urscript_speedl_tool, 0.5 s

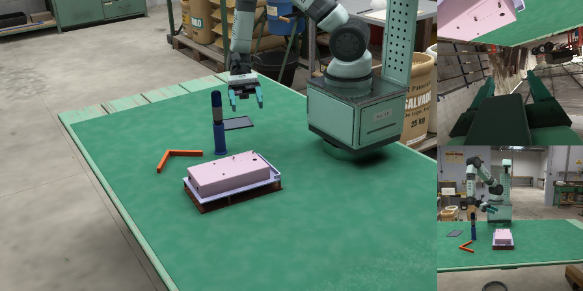R 40 611 1429, 7 31 -95, 100 -2 6, 72. Camera 854, -4 46 89, 100 8 0

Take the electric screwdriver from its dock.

speedl(in_tool([-0.002, -0.070, -0.140, -0.17, 1.07, -0.11]), a=5)
rq_move(61)
